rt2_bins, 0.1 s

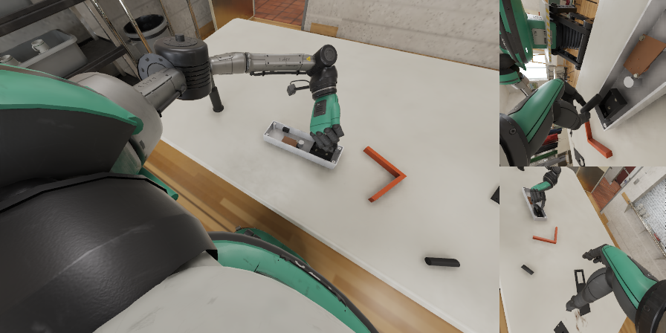R 404 -408 317, 0 0 -100, 76 65 0, 96, tips 15 -12 123, 21 102 125, 4 106 125, -13 106 121, -28 104 102. L 478 41 77, 5 -66 -75, 100 7 1, 4, tips 15 -34 124, 16 -60 124, 6 -45 63, -10 -43 56, -22 -42 51. Base. Head 35 54. Camera 122 42 493, 35 34 -87, 57 -82 -9

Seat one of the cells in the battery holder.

0 128 128 128 128 128 128 0 128 128 128 128 128 128 128 128 128 128 128 128 128 128 128 128 128 128 128 128 128 255 128 128 128 128 128 128 128 128 128 128 128 128 128 128 128 128 128 128 128 128
